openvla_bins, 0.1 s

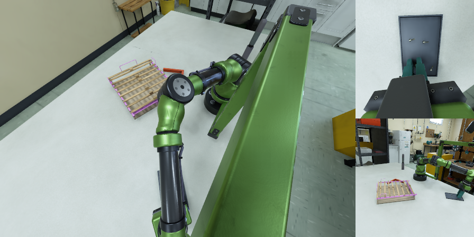R -26 292 417, -9 25 96, 93 -32 17, 11. Camera 528, 0 -47 -88

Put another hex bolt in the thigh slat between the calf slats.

128 128 129 128 128 128 30
